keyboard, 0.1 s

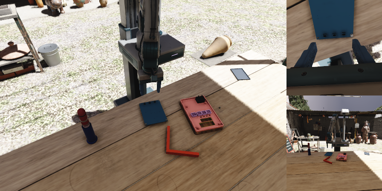R 22 582 636, 0 100 0, -97 0 -23, 72. Base. Camera 688, -1 69 72, 100 2 0

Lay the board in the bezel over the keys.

> a1 f13 w1
